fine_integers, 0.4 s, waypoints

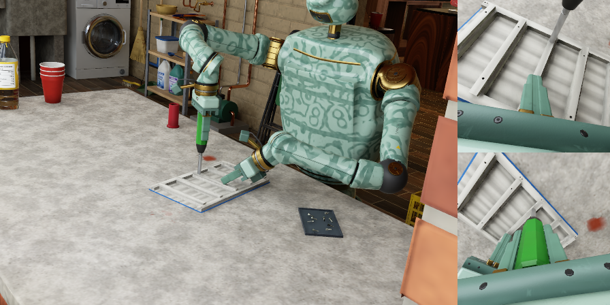R 553 -111 901, 0 0 -100, -43 -90 0, 31. L 542 -11 792, 26 -72 -64, -94 -34 -1, 0. Base. Camera 1642 1023 1415, -69 -64 -34, -70 70 9
55251,-11088,90109,30614,-6875,-20,3067,54174,-1051,79161,20272,-14282,9519,0,0,0,0

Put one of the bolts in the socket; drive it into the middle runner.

55310,-11094,89532,30634,-6876,-46,2070,54220,-1015,78909,20311,-14298,9463,5,0,0,0
